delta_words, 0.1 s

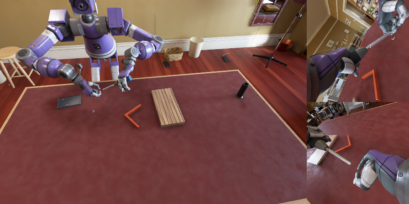R -334 701 754, 60 63 49, 30 39 -87, 0, tips 18 36 106, 18 59 108, 7 44 74, -10 41 66. L -150 643 711, 22 85 -48, 51 32 80, 0, tips 19 -67 115, 22 -75 125, 5 -42 121, -13 -61 121. Base. Camera 789, 1 73 68, 100 -2 0

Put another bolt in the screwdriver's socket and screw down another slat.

R right 0 open 1t500500500i500500500m500500500r500500500 L right 11 up 9 near 33 cw 4t502473478i500510499m500505498 B500500500
